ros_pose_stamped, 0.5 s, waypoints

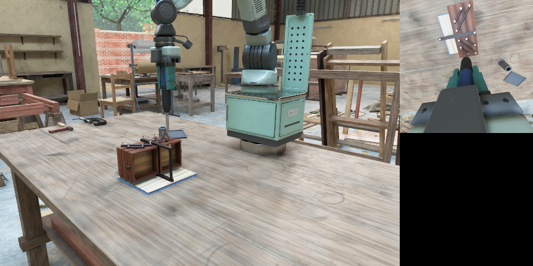R 427 -102 294, 0 0 -100, 2 -100 0, 31. Camera 1030 668 389, -68 -69 -26, -71 70 -1
pose: {position: {x: 0.4270, y: -0.1020, z: 0.2939}, orientation: {x: -1.000, y: -0.011, z: 0.000, w: 0.002}}
gripper: {position: 0.0311}

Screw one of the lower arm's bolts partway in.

pose: {position: {x: 0.4208, y: -0.1080, z: 0.2927}, orientation: {x: -1.000, y: -0.011, z: -0.001, w: 0.002}}
gripper: {position: 0.0004}
